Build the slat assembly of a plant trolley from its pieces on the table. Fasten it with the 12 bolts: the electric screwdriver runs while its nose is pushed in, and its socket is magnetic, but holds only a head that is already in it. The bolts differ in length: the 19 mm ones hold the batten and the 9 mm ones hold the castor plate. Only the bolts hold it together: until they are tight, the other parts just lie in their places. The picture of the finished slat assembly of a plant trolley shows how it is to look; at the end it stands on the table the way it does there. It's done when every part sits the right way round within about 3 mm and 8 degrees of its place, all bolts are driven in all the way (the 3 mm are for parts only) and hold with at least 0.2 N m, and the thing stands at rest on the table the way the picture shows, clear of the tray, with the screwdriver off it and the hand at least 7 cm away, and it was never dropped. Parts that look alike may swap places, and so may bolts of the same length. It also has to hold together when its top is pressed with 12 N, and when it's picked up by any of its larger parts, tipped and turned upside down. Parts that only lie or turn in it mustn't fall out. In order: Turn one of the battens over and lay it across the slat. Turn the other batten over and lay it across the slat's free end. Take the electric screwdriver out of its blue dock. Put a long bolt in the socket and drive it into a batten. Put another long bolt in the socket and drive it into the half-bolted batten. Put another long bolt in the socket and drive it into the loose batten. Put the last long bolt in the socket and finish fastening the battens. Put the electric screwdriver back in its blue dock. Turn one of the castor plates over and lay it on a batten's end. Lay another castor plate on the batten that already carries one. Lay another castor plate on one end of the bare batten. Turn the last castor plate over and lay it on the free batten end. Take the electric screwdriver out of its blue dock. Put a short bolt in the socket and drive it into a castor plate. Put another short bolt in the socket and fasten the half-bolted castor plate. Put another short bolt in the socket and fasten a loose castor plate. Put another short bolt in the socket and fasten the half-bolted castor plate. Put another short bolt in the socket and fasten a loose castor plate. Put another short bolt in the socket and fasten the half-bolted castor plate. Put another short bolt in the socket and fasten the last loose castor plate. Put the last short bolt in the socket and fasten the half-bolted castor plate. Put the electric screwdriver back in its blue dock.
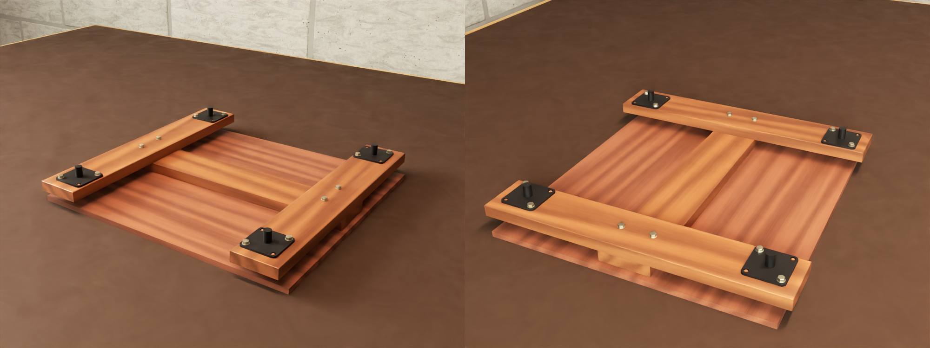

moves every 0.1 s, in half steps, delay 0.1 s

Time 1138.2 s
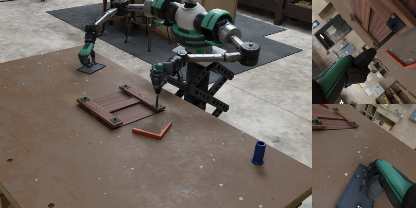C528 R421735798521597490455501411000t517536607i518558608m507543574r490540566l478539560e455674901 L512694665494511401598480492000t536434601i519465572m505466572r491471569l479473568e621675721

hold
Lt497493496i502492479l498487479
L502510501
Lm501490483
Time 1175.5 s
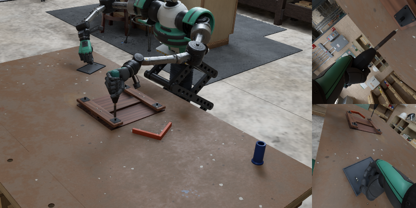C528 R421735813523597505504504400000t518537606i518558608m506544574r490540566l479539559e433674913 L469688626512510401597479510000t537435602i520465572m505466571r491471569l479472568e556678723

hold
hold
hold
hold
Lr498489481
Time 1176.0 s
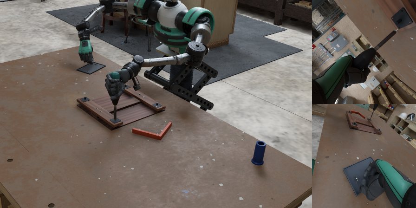C528 R421735813523597504504504400000t518537606i518558608m506544574r490540566l479539559e433674913 L469690626512510401597479510000t537435602i520465572m505466571r491471569l479472568e556678723

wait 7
Lm500489483
hold
hold
hold
hold
hold
Lr499489482
hold
hold
hold
hold
L499498502
L496502500
L496504500
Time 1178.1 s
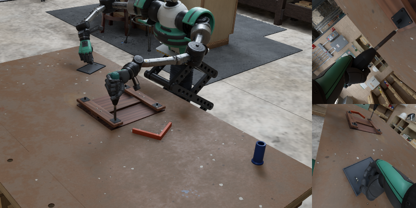C528 R421735813523597504504504400000t518537606i518558608m506544574r490540566l479539559e433674913 L469690626512510401597479510000t537435602i520465572m505466571r491471569l479472568e556678723

L497504501
L501502503
hold
hold
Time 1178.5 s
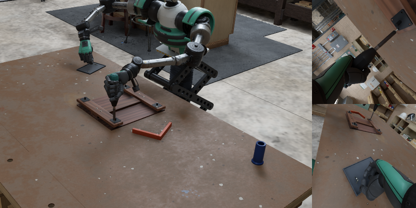C528 R421735813523597504504504400000t518537606i518558608m506544574r490540566l479539559e433674913 L468691626512510401597479510000t537435602i520465572m505466571r491471569l479472568e554679723

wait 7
L502498501
L502500501
hold
hold
hold
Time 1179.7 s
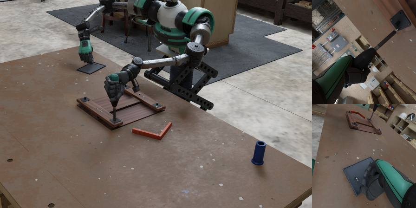C528 R421735813523597504504504400000t518537606i518558608m506544574r490540566l479539559e433674913 L469692626512510401597479510000t537435602i520465572m505466571r491471569l479472568e555679723

hold
hold
L502496501
hold
L502496501502500501500
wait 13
L501498503
L501500503
L502502501
L502500501
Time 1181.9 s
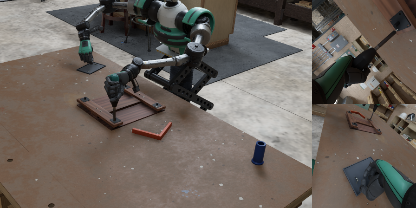C528 R421735813523597504504504400000t518537606i518558608m506544574r490540566l479539559e433674913 L469692626512510401597480510000t537435602i520465572m505466571r491471569l479472568e555679723

hold
hold
hold
hold
hold
hold
hold
Lt497494496
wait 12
Lr498489481
hold
L501502503
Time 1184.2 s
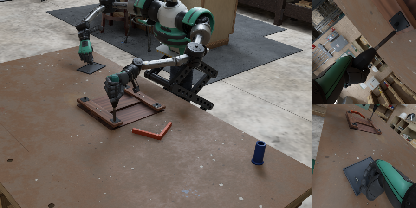C528 R421735813523597504504504400000t518537606i518558608m506544574r490540566l479539559e433674913 L469693626512510401597480510000t537435601i520465572m505466571r491471569l479472568e555680723

L501506503
L501508503
L502510501
L500512500t498493497r499489481
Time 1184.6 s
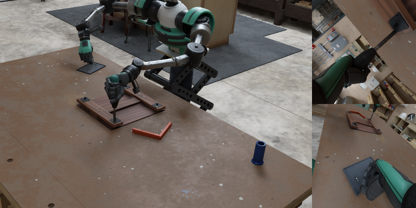C528 R421735813522597504504504400000t518537606i518558608m506544574r490540566l479539559e433674913 L469693626512510401597480510000t536435601i520465572m505466571r491471569l479472568e555680723

hold
hold
hold
hold
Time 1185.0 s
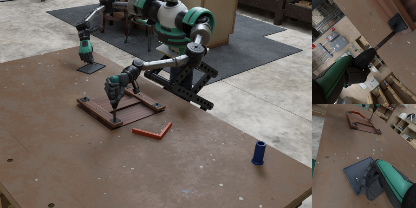C528 R421735813522597504504504400000t518537606i518558608m506544574r490540566l479539559e433674913 L469694626512510401597480510000t537435603i520465572m505466571r491471569l479472568e554680724

hold
hold
L499508502e501514503
Lt497492495
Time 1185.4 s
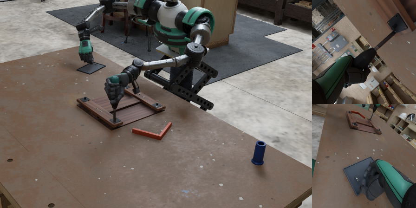C528 R421735813523597504504503400000t518537606i518558608m506544574r490540566l479539559e433674913 L469694626512510401597480510000t537435603i520465572m505466571r491471569l479472568e554680724

L499510502
hold
hold
L499508502t497492495
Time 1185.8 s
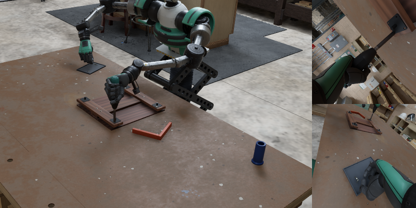C528 R421735813522597504504503400000t518537606i518558608m506544574r490540566l479539559e433674913 L469694626512510401597480510000t537435602i520465572m505466571r491471569l479472568e554682724

L499510502
hold
hold
hold
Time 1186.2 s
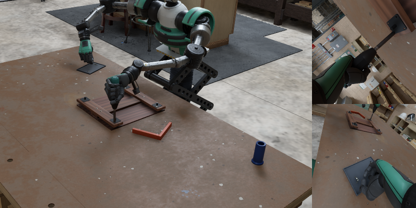C528 R421735813522597504504503400000t518537606i518558608m506544574r490540566l479539559e433674913 L469695626512510401597480510000t537435602i520465572m505466571r491471569l479472568e554682724

L499510502
Lt497492494r499489482
hold
Lm501489483
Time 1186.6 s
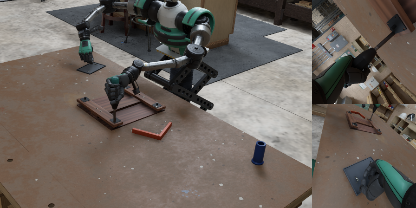C528 R421735813522597504504503400000t518537606i518558608m506544574r490540566l479539559e433674913 L469695626512510401597480510000t537434602i520465572m505466571r491471569l479472568e554682724

L499510502
Lt497493496
hold
hold
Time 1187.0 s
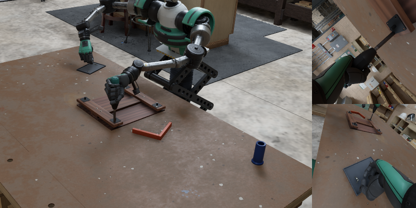C528 R421735813522597504504503400000t518537606i518558608m506544574r490540566l479539559e433674913 L469695626512510401597480510000t536434601i520465572m506466571r491471569l479472568e554682724

L499510502
Lm500489484
Lt497494496
L499510502
